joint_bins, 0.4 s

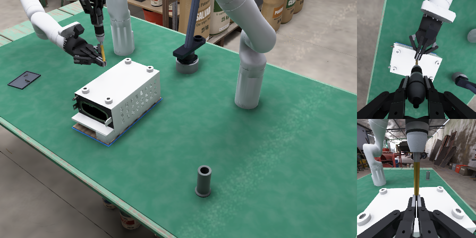R joints -57 90 -76 124 2 22 100, 399 -96 192, 0 99 -14, 100 0 0, 1. L joints 28 39 -54 53 31 100 1, 400 -74 369, 0 0 -100, -94 -34 0, 29. Camera 1078 749 826, -61 -45 -65, -60 80 1

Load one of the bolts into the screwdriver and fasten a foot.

128 128 128 128 128 128 128 42 128 128 128 128 128 128 128 0
